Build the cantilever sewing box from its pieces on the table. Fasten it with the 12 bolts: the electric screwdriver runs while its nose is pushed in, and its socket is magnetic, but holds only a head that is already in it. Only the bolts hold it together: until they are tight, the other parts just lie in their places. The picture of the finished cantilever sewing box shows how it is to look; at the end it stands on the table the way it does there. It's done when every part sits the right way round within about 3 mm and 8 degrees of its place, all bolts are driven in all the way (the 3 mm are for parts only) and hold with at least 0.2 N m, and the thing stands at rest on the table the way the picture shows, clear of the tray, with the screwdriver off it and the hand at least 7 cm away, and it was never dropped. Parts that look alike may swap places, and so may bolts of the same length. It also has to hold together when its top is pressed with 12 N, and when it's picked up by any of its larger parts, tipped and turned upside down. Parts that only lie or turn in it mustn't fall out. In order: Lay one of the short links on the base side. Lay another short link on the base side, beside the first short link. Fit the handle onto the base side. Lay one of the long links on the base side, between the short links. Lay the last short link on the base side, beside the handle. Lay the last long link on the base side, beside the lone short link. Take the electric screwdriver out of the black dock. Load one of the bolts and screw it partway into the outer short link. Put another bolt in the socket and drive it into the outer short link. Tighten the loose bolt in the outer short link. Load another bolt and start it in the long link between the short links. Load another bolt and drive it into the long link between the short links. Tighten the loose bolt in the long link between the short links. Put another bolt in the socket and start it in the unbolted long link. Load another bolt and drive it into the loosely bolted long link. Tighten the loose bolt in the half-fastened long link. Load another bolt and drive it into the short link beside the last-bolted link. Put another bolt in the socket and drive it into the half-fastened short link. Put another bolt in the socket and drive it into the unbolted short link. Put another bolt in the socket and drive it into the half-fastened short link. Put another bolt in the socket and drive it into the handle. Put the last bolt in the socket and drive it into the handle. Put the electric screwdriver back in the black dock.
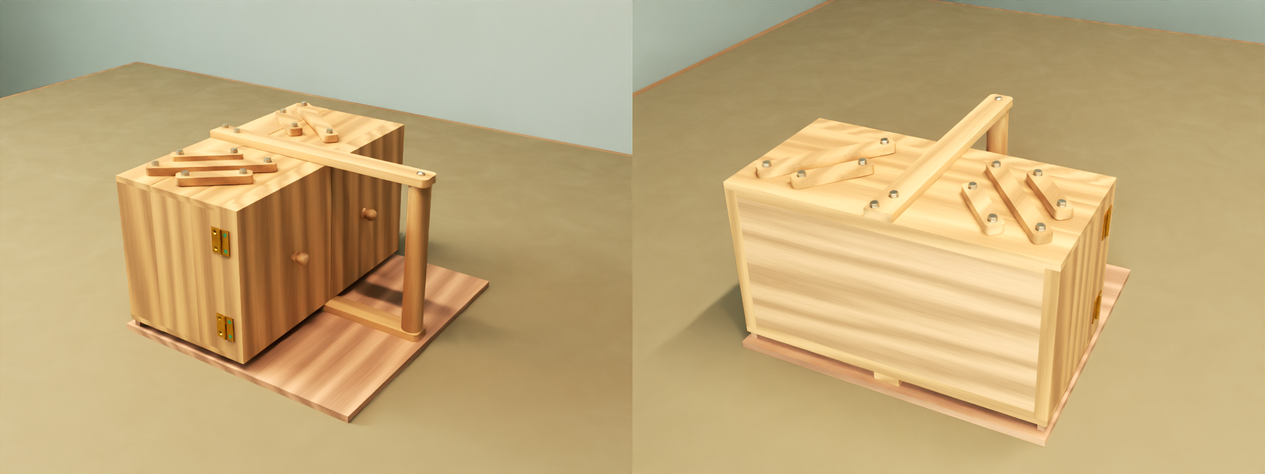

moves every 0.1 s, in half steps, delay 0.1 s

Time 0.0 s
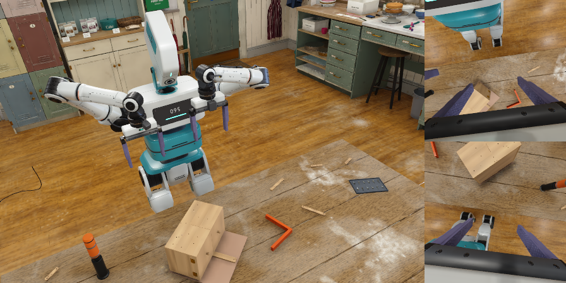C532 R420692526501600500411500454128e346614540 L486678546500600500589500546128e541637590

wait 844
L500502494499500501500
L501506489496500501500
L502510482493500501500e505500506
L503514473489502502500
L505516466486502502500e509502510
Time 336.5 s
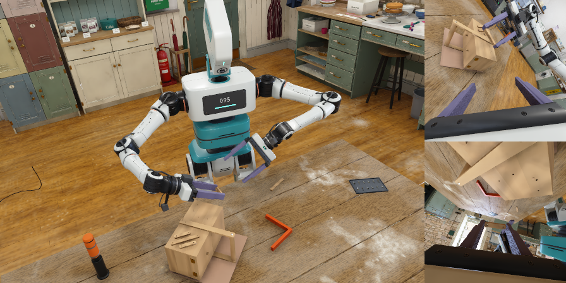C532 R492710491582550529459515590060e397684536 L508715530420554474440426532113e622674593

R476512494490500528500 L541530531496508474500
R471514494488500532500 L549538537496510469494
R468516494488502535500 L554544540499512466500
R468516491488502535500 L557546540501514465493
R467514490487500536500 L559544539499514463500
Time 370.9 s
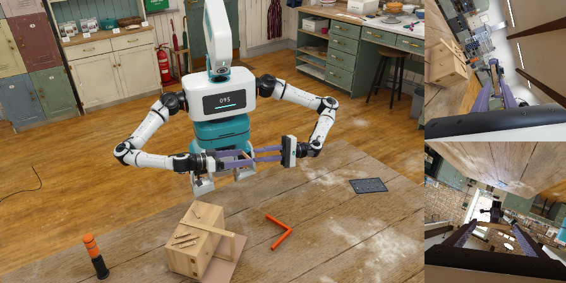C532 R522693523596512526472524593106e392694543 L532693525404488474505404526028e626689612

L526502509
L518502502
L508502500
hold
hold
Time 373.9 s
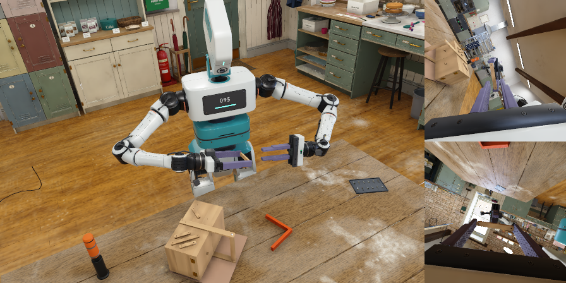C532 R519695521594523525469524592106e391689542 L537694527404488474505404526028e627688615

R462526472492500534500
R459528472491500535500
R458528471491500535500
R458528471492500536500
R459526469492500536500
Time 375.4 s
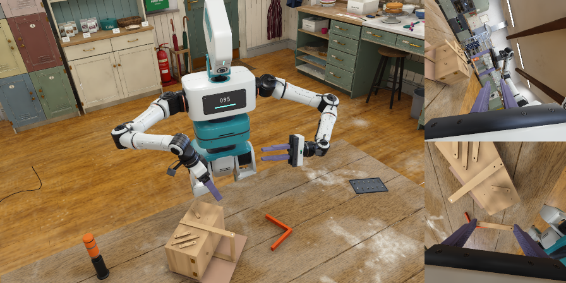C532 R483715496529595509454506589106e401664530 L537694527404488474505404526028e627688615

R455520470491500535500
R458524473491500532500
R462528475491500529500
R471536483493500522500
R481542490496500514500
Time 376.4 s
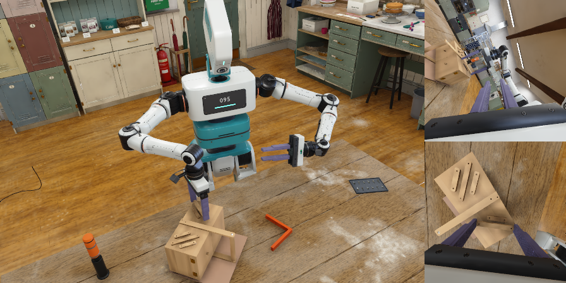C532 R471729488499600501453499588106e408665527 L537694527404488474505404526028e627688615

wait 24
R501502501
R504504502
R507508502499500501500
R508508503
R508508503
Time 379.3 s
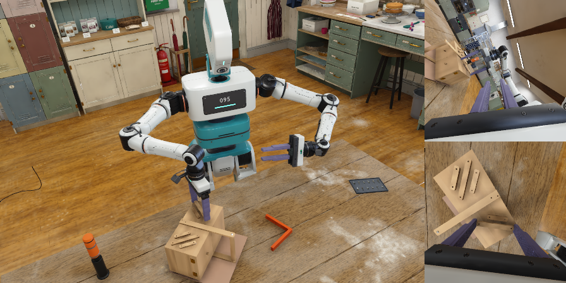C532 R473730489499600500453499588106e409665527 L537694527404488474505404526028e627688615

R505508503e500496500
R503510500
R500508500
R500508500
hold
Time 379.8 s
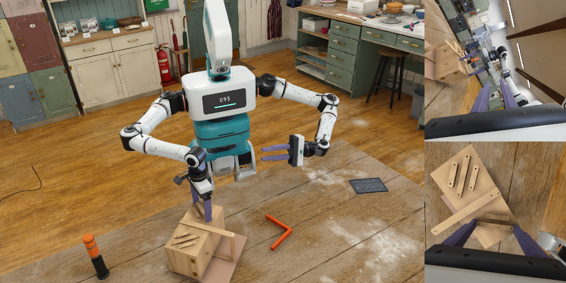C532 R474732489499600500453499588106e409665527 L537694527404488474505404526028e627687614

hold
R500502500500498500500
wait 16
R500502500500500500514
R500502500500500500508
hold
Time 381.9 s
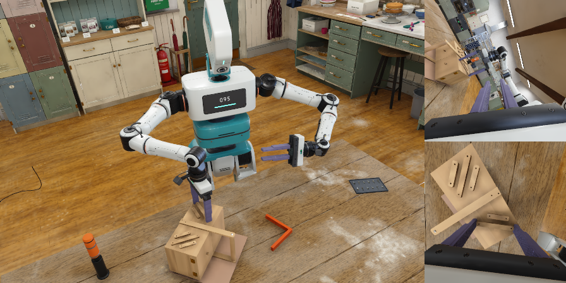C532 R474732489499600500453500588106e409665527 L537694527404488474505404526028e627687614

hold
R499498499
R499486499
R500472500
R500466500
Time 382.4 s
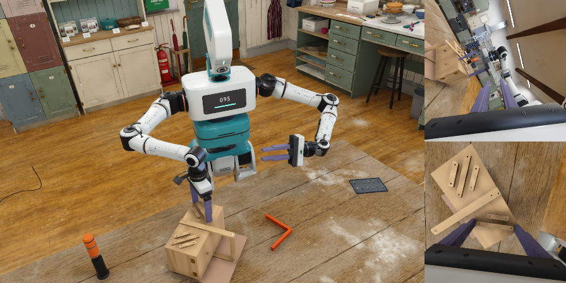C532 R473730489499600500453500588114e409664527 L537694527404488474505404526028e627687614

R500470500
R500478500
R500484500
hold
R500498500
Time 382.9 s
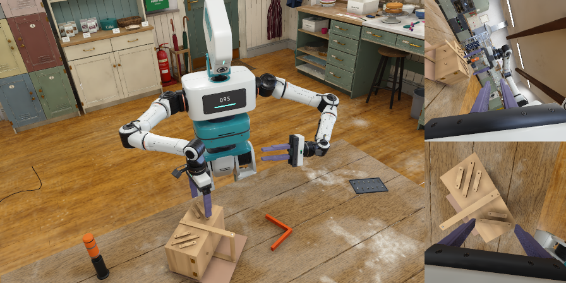C532 R473724489499600500453500588114e409662527 L537694527404488474505404526028e627687614

R500500500
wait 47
R496498498500500500503 L507502502500500497500
R479496489499498501500 L522512504502500490500
R459494481499494501496 L542522508504500483503
R436492474497490503500 L566534514507500475500
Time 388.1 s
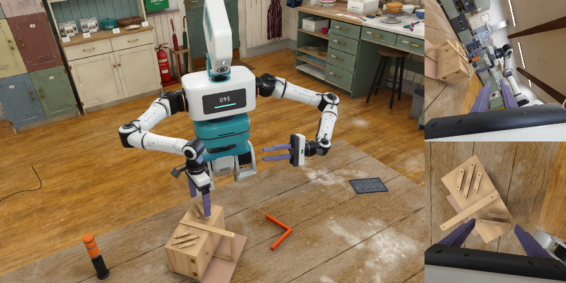C532 R470723487499600499452500587117e406662528 L540696528404493474500403525028e628685617

R420488467494488502490 L583544518507500469500
R413486462494488502500 L591550515508500466500
R410486459494488505497 L593550514509500465494
R407488459495486507500 L593548517509500465500
R407490462495486507497 L591548521509500465493
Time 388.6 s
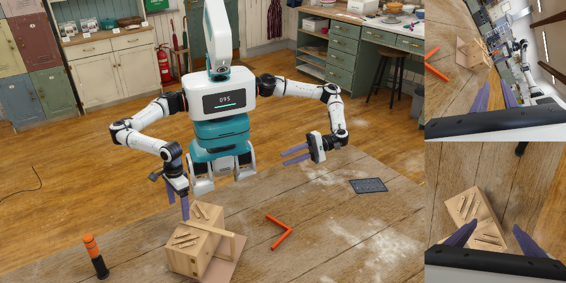C532 R448720477496600494442502581104e395661534 L564708532406524474471406517031e631676625

R409490464494488505500 L592546522509502465500
R410490462494488505497 L595546520509502465500
R412488461494488505500 L595548517509500465500
R413486460494488505497 L594550515509500465500
R410488459495486507500 L594550518509500465500
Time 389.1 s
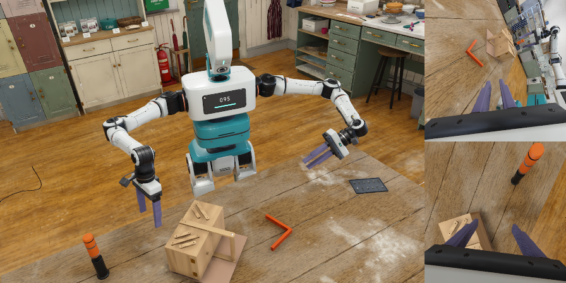C532 R423717467493599489432503573095e389660539 L590721538419555478442419510024e631673627

R409490461495486507497 L595548520509500465497
R407492462494488505500 L597546518509500465507
R407490462494488505497 L595544517508502464500
R410490462495488507500 L596544514509502462500
R414488464495488507497 L597544516511500464505
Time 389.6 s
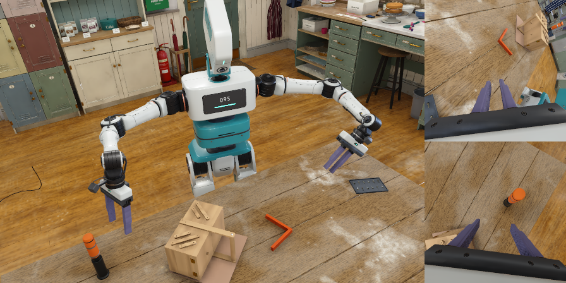C532 R397714456490598483423503564089e388659539 L617734543442580484419442504021e631672625

R421486466495488507500 L598544517509500465500e501492489
R431486468495488507500e519488486 L598544520509502465500
R442490474495492507500 L601542520508500464500e499498490
R456494480497494505500 L601544520508500464500
R468498485498496504500 L598546520509500465500
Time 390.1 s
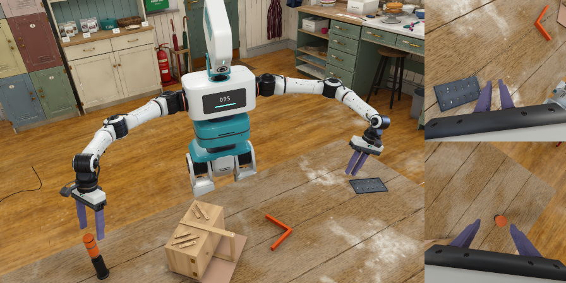C532 R378711448487597479417501556086e393657536 L644746549471595492404471500019e631671621

R481496488497498503503 L593542517508500466500
R490498495 L581542516507500469500
L566542514506502476503
L544546507504502483500
R501502499500500500495 L524544503502500490500
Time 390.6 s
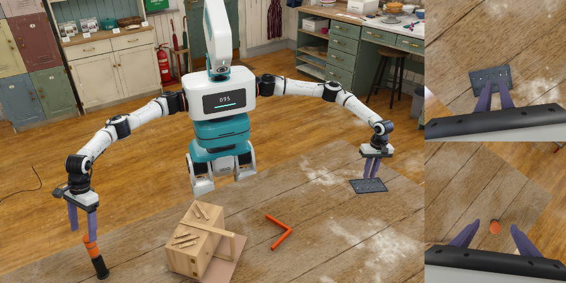C532 R374711446486596478416500555089e395657535 L666758554497600499400497500019e630674617

L508534500
R500500500 L501522499499500499496
R500500500500500500505 L500512500
L500502500
R500500500
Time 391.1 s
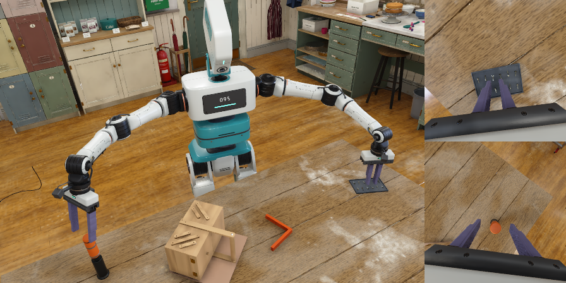C532 R374711446486596478416500555084e395657535 L668765554500600500400500500018e629676616

hold
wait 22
R500502500500500500490
R500518503
R500538506500500500480
R500562506
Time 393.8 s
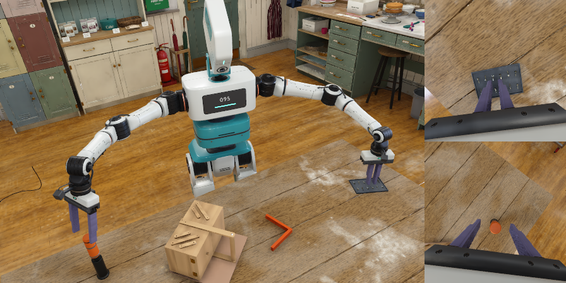C532 R374715446486596478416500555084e393659536 L668764554500600499400500500018e629676616

R500580503500500500474
R501582501
R504576502
R503562503
R499550501
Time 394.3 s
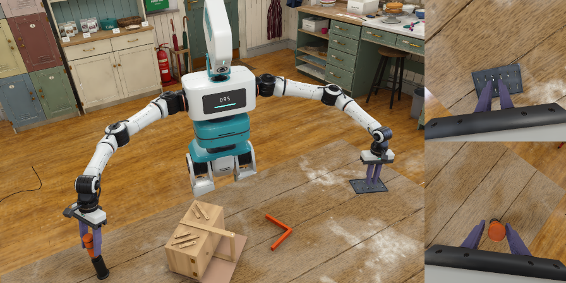C532 R375735447486596478416500555058e391668537 L668764554500600499400500500018e630676616

R497536500
R499524499500500500503
R500512500
hold
R500500500500500500496
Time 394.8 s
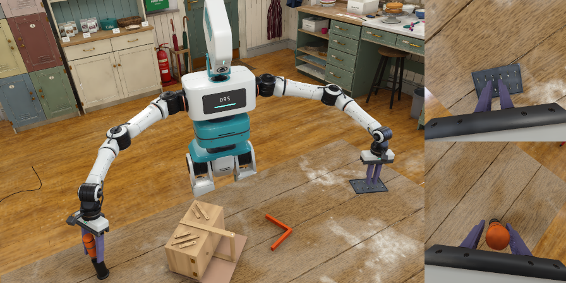C532 R374741447486596478416500555061e392670537 L668764554500600499400500500018e630676616

R500500500500500500460
R500500500500500500460
R500500500500500500460
hold
R500500500500500500460
hold
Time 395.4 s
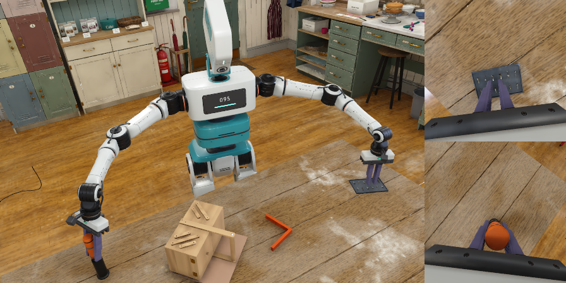C532 R374741447485596478416500555037e392670537 L668764554500600499400500500018e629676616

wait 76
L500502500500500500492
L501506499500498500500
L503510495501496499500
L505510493
L504510496500498500500
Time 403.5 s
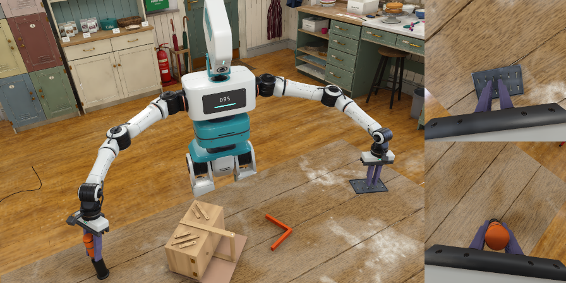C532 R374741447485596478416500555037e392670537 L669766553500600500400500498009e629677614

L503510495500496500500
L502510496
L501510499
L501510501
L500508500
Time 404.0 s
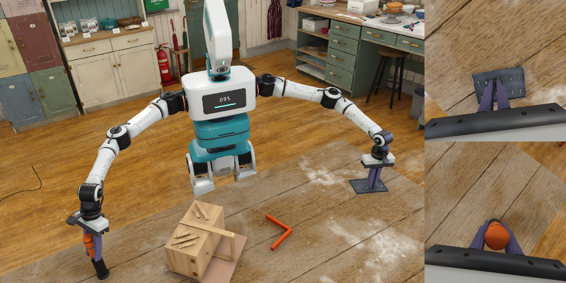C532 R374741447485596478416500555037e392670537 L669769552500600500400500497009e628679612

L500506500
L500508500
hold
R501500499500500500500 L500502500
hold
hold
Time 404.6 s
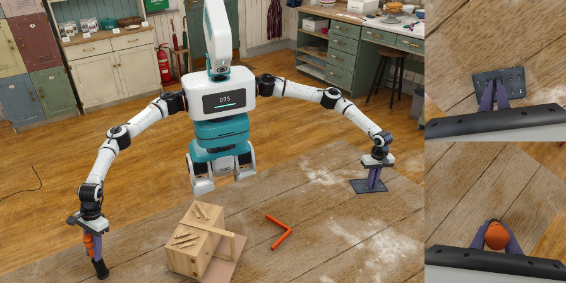C532 R374741447485596478416500555037e392670537 L669769552500600500400500497009e628679612

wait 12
L500502500500500500491
hold
hold
hold
L501502499
hold
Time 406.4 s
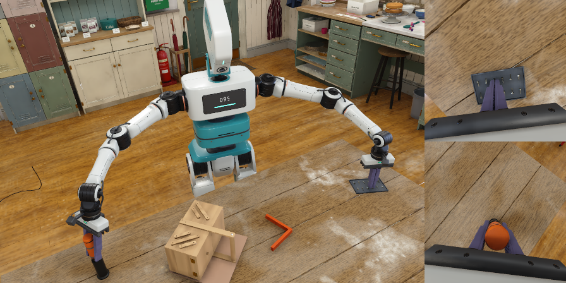C532 R374741447485596478416500555037e392670537 L669769552500600500400500497002e628679612

hold
hold
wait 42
R500494500 L501490499
R500482500 L501470499
R500468500 L486458491498504504500
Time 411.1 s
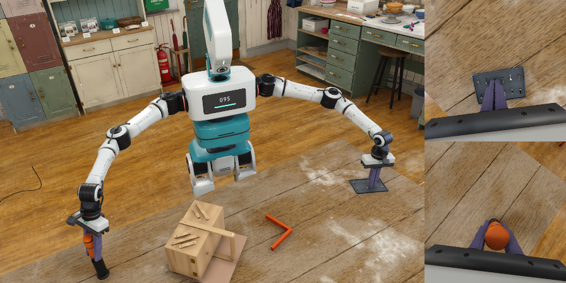C532 R374740447485596478416500555037e391670537 L669766552501600500400501497002e629677613

R499460501 L462460478498514510500
R500452500 L438468464495524512500
R501442499 L421478453495530515500
R503432500 L412484450493532517500
R501428501 L409488449492534518500
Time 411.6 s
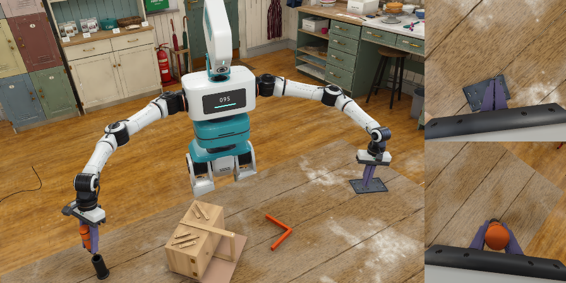C532 R374726447486596478416500555037e391664537 L652758541489599497402489519002e629676611

R501426501 L411486451489534518500
R503426500 L408484448488532519500
R513426502501498499500 L410482447489532518500
R528426504502496496500 L410482447488534516500
R548426508500496494500 L410484447485532516500
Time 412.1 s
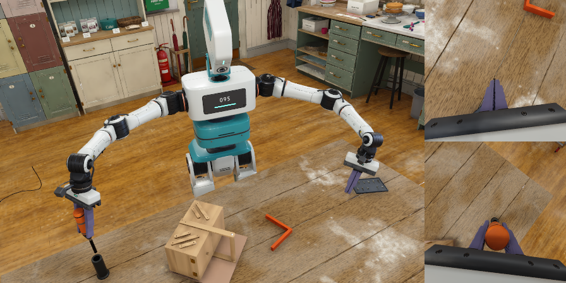C532 R377706447488597479415501553037e393656536 L626753527471595493417479551002e626678604

R566430514500494492500 L410486447482530516500
R580440517501492489500 L410486447482530516500
R592450520502492487500 L407486446482532516500
R598462520502492487500 L408486445481530514500e480508462
R603472523502490487500 L412486447478528514500
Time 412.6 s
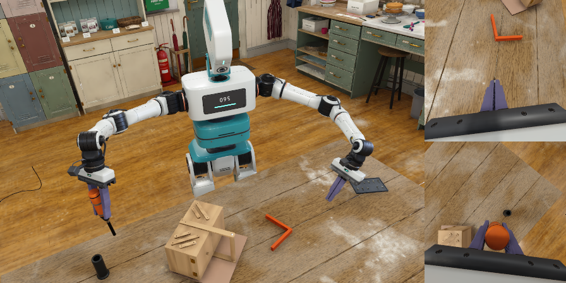C532 R400691452498598479413509548037e393651537 L601749512455588488439479576002e621681594

R605480524502490487500 L414482448478530514500
R606486523504492486500 L412482447478528514500
R606492520504492486500 L414484448477526513500
R606494520501490486500e509498492 L419486451478524511500
R606492520501490486500 L430488458480520510500
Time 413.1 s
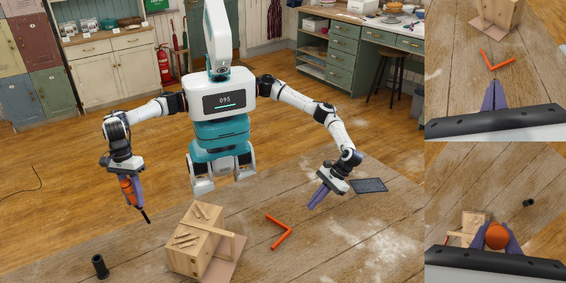C532 R429688458511597481410518540037e394651536 L577744498441579485464491593002e613684583

R605494522501492486500 L443492466484516509500
R605496522501492486500 L459496475487512506500
R605496522501492489500 L474494483490508504500
R605496522501492489500 L486496491494504502500
R606498520499490487500 L495498497
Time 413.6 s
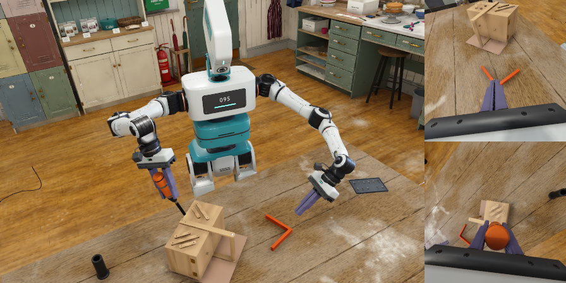C532 R458687464524596483410528533037e400652532 L567743491435574483474500597002e607686578

R603500523499490487500
R602498524499492487500
R603498523499492487500
R606500520499492487500
R608500519499492487500e542500484
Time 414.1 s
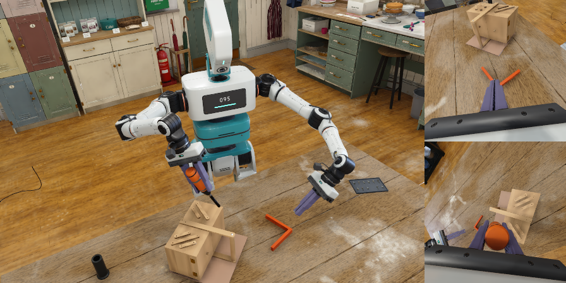C532 R487688471536592485412539526037e410654527 L567743491435574483474500597002e607686578

R606502520498492486500 L500500500
R602508522498492486500
R601514520499492487500
R600520519499492487500
R598530520498492486500
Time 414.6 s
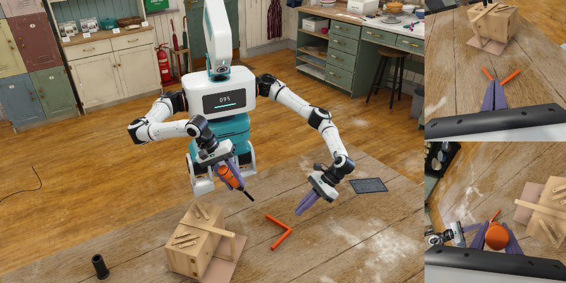C532 R516691476548587488415550519037e423657523 L567743491435574483474500597002e607686578

R590542519498492486500
R578554519497492487500
R570560515498492489500
R563558514499494490500
R552552510499496493500
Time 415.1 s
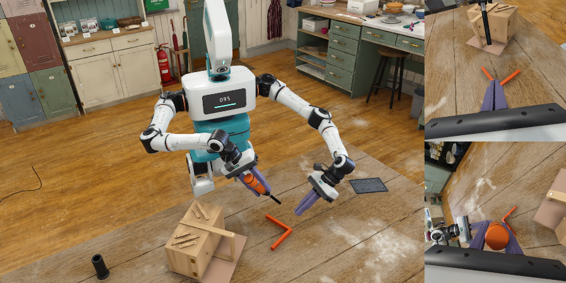C532 R538706481558581491420559513037e433668522 L567743491435574483474500597002e607686578

R541544509
R531532507497500497500
R521522505499500499500
R512512505
hold
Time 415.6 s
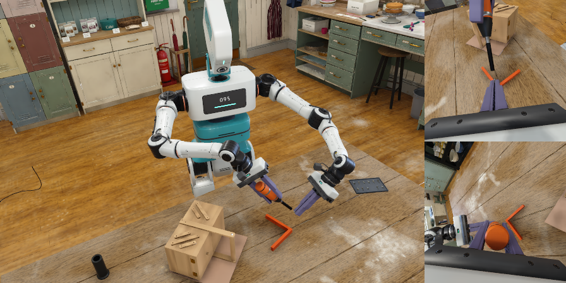C532 R546715483560579491422561511037e438672522 L567743491435574483474500597002e607686578

R500498500
hold
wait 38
L497494500
L495486497
L492482497
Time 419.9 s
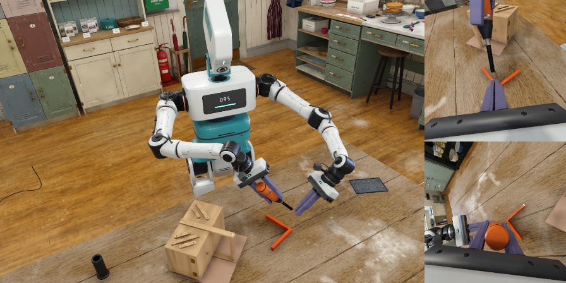C532 R546715483560579491421561511037e438672522 L566742491435574483474500597002e607686578

L487482498
L490486498
L496490498
L494492500
L494492500
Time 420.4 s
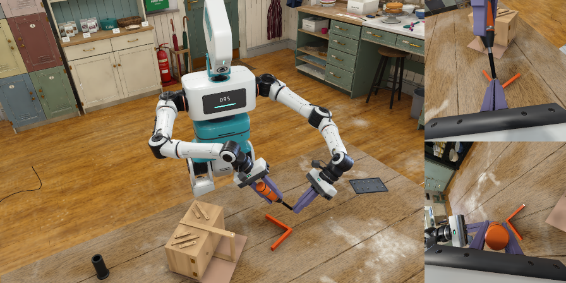C532 R546715483560579491421561511037e438672522 L564738490435574483474500597002e607684577

L494492500
hold
hold
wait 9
L500500500
L503506500
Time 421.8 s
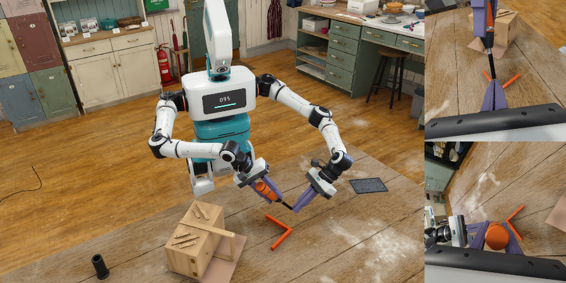C532 R546714483560579491422561511037e438672522 L564738490435574483474500597002e607684577

L501504501
L497498500
L492492500
L487488498
L487486498
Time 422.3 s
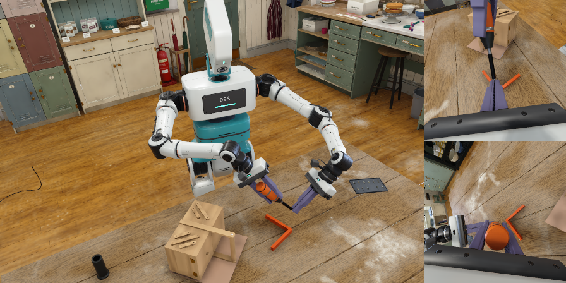C532 R545714483560579491421561511037e438672522 L563738490435574483474500596002e607684577

L486486496
L493492498
L500498500
L503500500
hold
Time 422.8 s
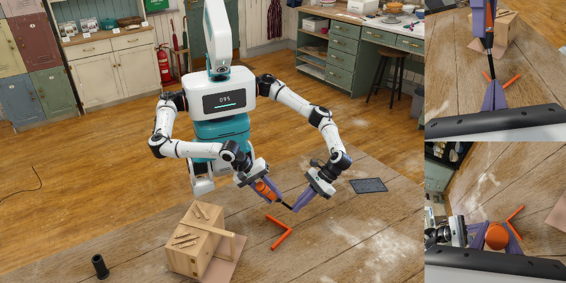C532 R545714483560579490422561511037e438672522 L563738490435574483474500597001e607684577

hold
hold
hold
hold
hold
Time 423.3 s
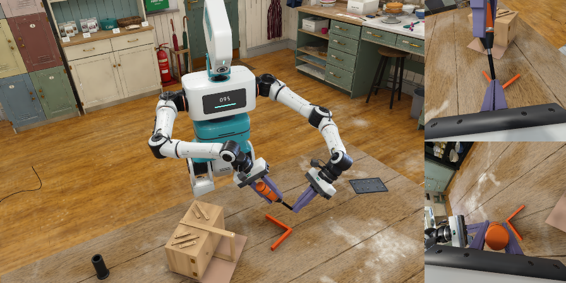C532 R546714483560579490422561511037e438672522 L563738490435574483474500597001e607684577

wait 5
L501500499
L506506500
L503506500
L499500499
L493492498
L489488497
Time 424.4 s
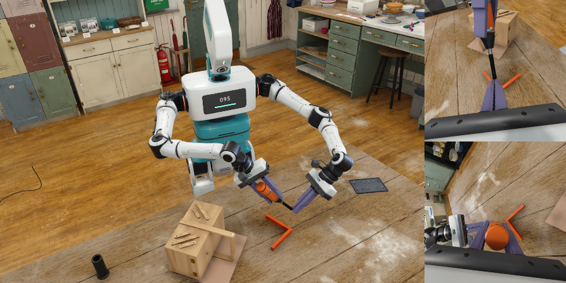C532 R546715483560579491421561511037e438672522 L564738490435574483474500597002e607684577

L488486495
L486486496
L492492500
L501500501
L504502502
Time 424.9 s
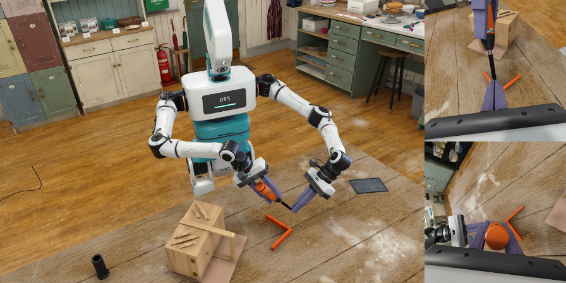C532 R545714483560579490421561511037e437672522 L563737490436575483474500597002e607684577

hold
hold
hold
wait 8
L503504500
L510510502
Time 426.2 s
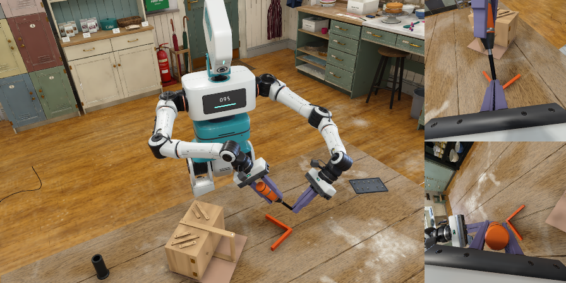C532 R546715483560579490422561511037e438672522 L563738490435574483474500597002e607684577

L515516505
L517518507
L514516506
L510514505
hold
